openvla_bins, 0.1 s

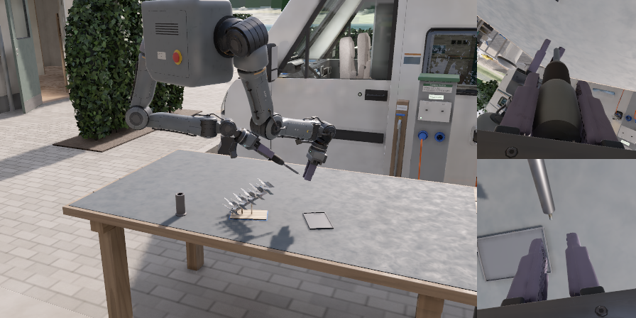R 293 74 1894, -31 92 24, -5 -27 96, 23. L 127 -19 1859, 82 53 20, -25 1 97, 37. Base. Camera 820, -1 -95 -31

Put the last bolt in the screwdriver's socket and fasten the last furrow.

135 133 122 129 135 125 163 127 126 127 124 124 132 0 128 128 128
